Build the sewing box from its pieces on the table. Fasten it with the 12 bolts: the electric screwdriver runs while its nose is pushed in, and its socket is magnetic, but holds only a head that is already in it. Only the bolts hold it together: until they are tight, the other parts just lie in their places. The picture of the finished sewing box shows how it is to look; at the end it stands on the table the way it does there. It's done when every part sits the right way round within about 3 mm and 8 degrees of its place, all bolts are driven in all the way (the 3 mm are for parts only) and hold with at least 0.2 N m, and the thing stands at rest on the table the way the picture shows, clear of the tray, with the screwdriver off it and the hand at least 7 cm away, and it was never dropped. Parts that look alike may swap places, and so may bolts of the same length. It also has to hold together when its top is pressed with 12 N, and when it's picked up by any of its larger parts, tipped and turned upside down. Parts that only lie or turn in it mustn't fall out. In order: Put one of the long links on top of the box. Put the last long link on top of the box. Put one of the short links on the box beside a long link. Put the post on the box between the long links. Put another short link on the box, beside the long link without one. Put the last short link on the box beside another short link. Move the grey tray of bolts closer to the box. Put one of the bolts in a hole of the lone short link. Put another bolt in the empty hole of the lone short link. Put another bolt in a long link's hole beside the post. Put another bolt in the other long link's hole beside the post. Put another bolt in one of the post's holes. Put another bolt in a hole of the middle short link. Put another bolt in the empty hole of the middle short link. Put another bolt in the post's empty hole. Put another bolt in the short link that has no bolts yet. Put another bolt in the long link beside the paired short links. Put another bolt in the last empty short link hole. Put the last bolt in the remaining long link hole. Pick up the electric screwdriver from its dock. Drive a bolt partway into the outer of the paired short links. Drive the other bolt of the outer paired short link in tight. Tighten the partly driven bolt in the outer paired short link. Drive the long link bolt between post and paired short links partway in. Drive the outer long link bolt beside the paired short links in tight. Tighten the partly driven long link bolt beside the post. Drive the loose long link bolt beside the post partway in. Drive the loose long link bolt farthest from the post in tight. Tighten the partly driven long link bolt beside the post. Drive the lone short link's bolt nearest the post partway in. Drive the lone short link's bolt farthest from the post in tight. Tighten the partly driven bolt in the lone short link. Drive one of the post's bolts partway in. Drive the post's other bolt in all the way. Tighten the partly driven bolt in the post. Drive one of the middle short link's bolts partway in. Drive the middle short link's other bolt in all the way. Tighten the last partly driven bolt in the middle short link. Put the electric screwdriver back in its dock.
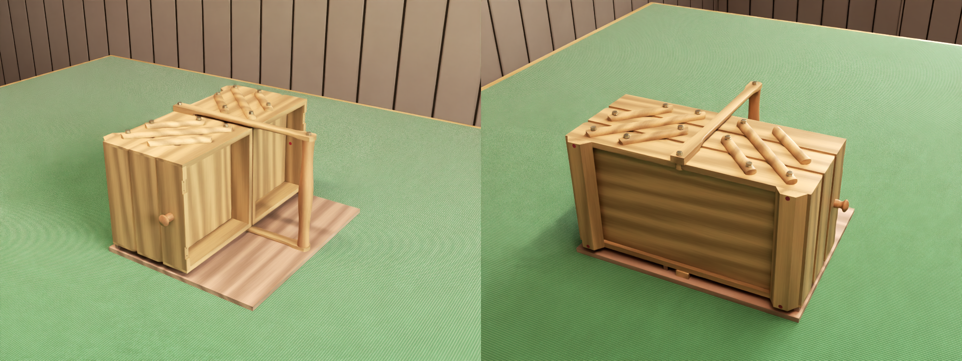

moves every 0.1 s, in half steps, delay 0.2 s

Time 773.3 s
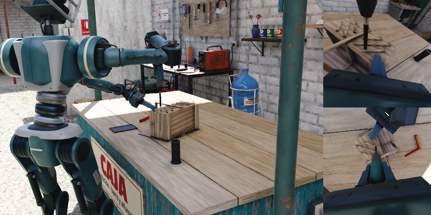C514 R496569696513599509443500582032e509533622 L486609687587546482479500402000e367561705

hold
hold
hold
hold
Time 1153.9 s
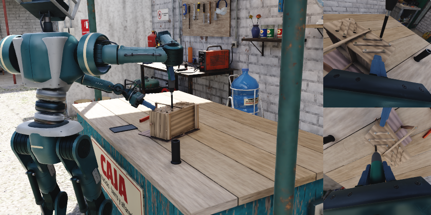C514 R512569681515599506466500594032e510531606 L486609687587546482479500402000e367560703

R498498501500468500500
R500498500500480500500
hold
hold
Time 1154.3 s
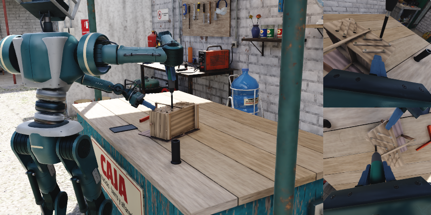C514 R512569682513599509444499583032e510531604 L486609687587546482479500402000e367560703

hold
hold
hold
hold
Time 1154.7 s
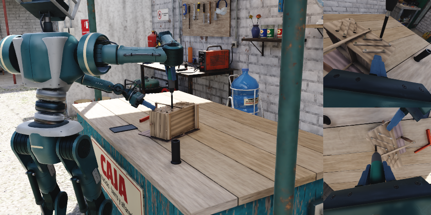C514 R512569682513599510443499582032e510531604 L486609687587546482479500402000e367560703

hold
hold
hold
hold
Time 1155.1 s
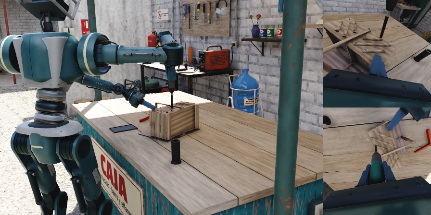C514 R512569682513599510443499582032e510531604 L486609687587546482479500402000e367560703

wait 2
R499500498
R500500497
R502500499
R503500500
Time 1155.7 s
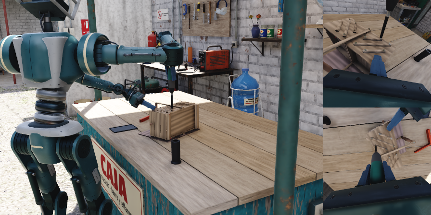C514 R512569681513599510443499582032e510531603 L486609687587546482479500402000e367560703

R503500503
R501500504
R498500504
R497500503
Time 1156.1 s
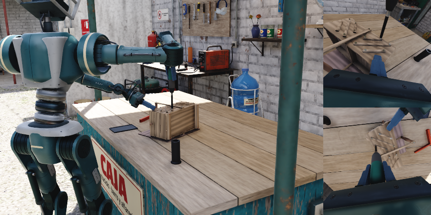C514 R512569682513599509443499582032e510531604 L486609687587546482479500402000e367560703

R497500500
R496500498
R497500497
R500500494
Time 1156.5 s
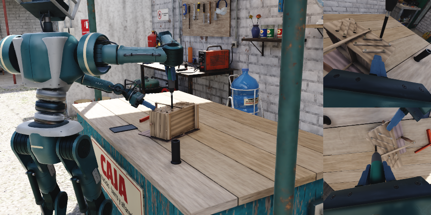C514 R512569682514599510443500582032e510531604 L486609687587546482479500402000e367560703

hold
R503500497
R503500500
R501500502
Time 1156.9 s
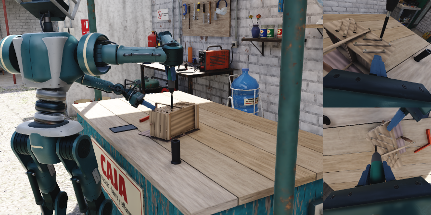C514 R512569681513599511443499582032e510531603 L486609687587546482479500402000e367560703

R500502503
hold
hold
hold
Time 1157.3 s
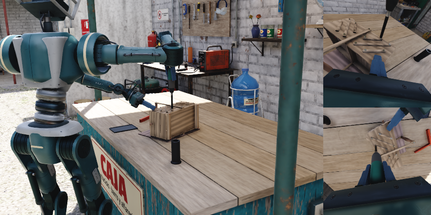C514 R512569682513599510443499582032e510531603 L486609687587546482479500402000e367560703

hold
hold
hold
hold
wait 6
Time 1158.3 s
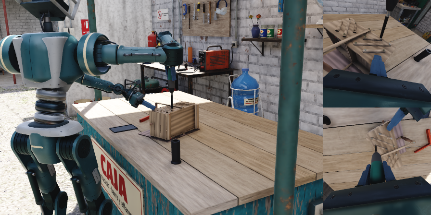C514 R512569681513599510443499582032e510531603 L486609687587546482479500402000e367560703

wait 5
R502502499
R500502497
R497502497
R497500500
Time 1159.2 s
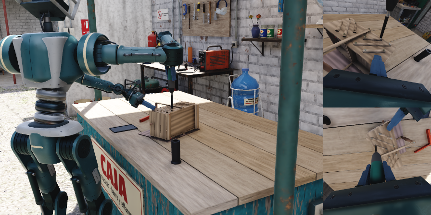C514 R512569681513599510443499582032e510531603 L486609687587546482479500402000e367560703

R497500503
R498502504
R500502506
R504500505
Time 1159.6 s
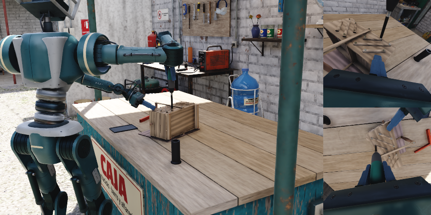C514 R511569681514599510443500582032e510531604 L486609687587546482479500402000e367560703

R505500503
R506500500
R504500499
R503500495
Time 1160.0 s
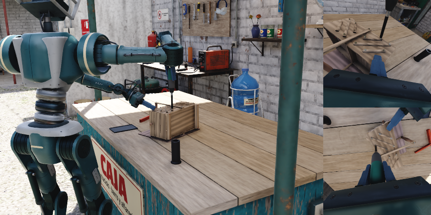C514 R512569682513599509443500582032e510531604 L486609687587546482479500402000e367560703

R500500494
hold
R497500500
hold
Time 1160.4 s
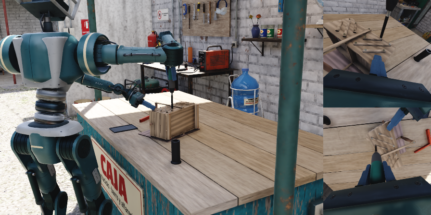C514 R512569681513599510443499582032e510531603 L486609687587546482479500402000e367560703

R500500503
hold
hold
hold
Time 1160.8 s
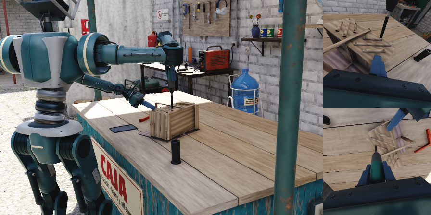C514 R512569681513599510443499582032e510531603 L486609687587546482479500402000e367560703

hold
hold
hold
hold
hold
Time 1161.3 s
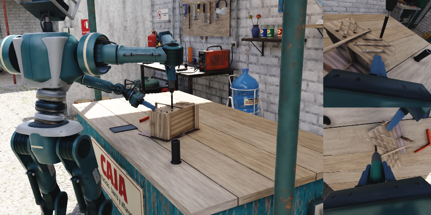C514 R512569681513599510443499582032e510531603 L486609687587546482479500402000e367560703

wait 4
R500502500
R500504500
R500508500
R501510502
R501512502
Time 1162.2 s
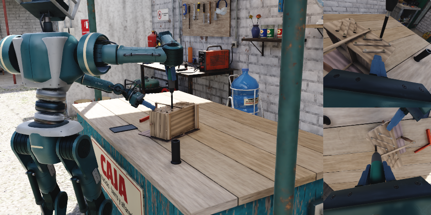C514 R512570681513599510443499582032e510531603 L486609687587546482479500402000e367560703

R500512500
R502512499
hold
hold
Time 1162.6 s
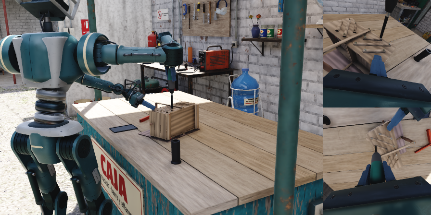C514 R512570681513599510443499582032e510531603 L486609687587546482479500402000e367560703

hold
R501510502
hold
hold
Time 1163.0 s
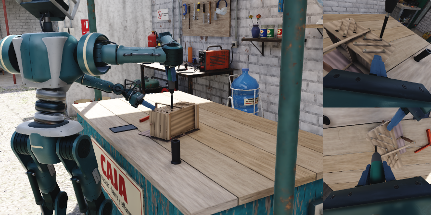C514 R512570681513599510443499582032e510531603 L486609687587546482479500402000e367560703

R500510500
R498512501
hold
hold
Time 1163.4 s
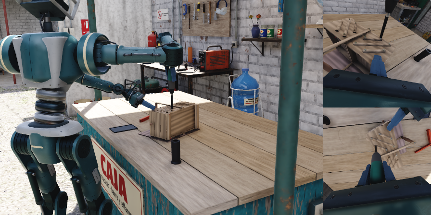C514 R512571681513599510443499582032e510531603 L486609687587546482479500402000e367560703

R500510500
hold
hold
R501510502
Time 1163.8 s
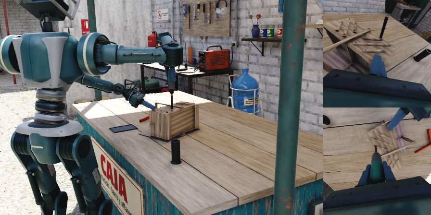C514 R512571681514599510443499582032e510531603 L486609687587546482479500402000e367560703

hold
R501504502
R502494499
R502494499
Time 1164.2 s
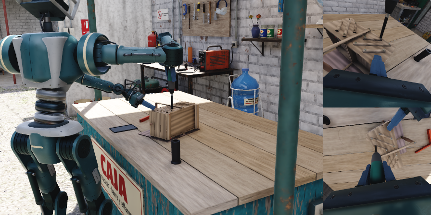C514 R512571682513599510443499582032e510531603 L486609687587546482479500402000e367560703

hold
R500498500
hold
hold
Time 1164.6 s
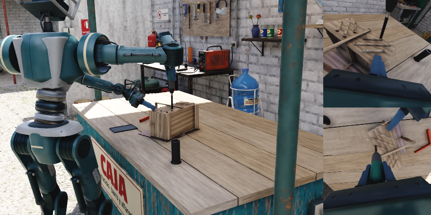C514 R512570681513599510443499582032e510531603 L486609687587546482479500402000e367560703

hold
hold
hold
R500486500
